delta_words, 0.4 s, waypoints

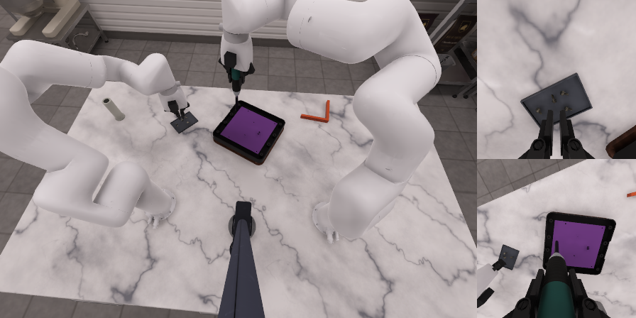R -7 514 587, 0 100 0, 91 0 -42, 34. L -269 721 587, 4 100 -1, 97 -4 23, 9. Camera 787, 0 90 44, 100 0 0

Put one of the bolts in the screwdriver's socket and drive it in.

R up 1 close 34 L right 11 down 5 away 10 tipnear 2 ccw 29 tipright 1 open 1
